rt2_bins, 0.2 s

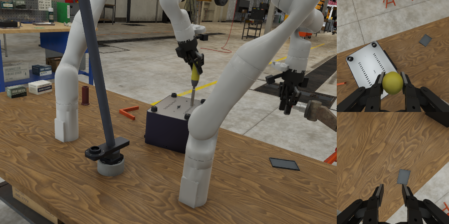R 422 -480 292, 0 0 -100, 79 62 0, 41. L 367 -110 371, 47 -18 -87, -36 -93 0, 34. Camera -730 -706 627, 79 51 -35, 57 -82 10

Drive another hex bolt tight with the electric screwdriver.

0 128 128 128 128 128 128 134 109 124 123 128 128 122 254
